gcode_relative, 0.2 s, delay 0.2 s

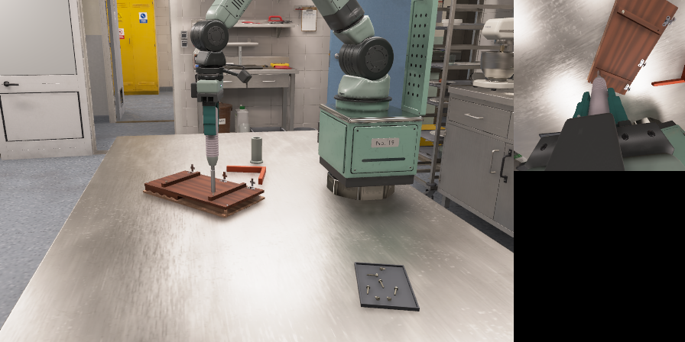R 443 91 215, 0 0 -100, -24 -97 0, 32. Camera 513 1210 443, -16 -94 -29, -99 16 0

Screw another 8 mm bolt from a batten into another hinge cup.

G91 G1 X-1.7 Y-7.0 Z7.8 A0.0 B0.0 C0.0 S0.0
